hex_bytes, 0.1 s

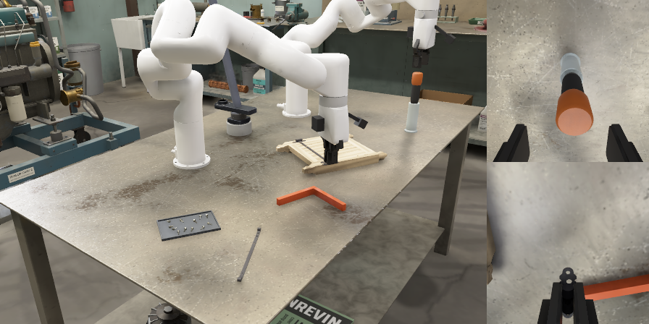R 233 491 1180, 1 100 0, 32 0 -95, 9. L 637 325 1650, 0 100 0, -64 0 -77, 62. Camera 596, -1 39 92, 100 3 0

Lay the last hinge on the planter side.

90277A8147FF8067F7FFF7FF7FF8008008008004DF
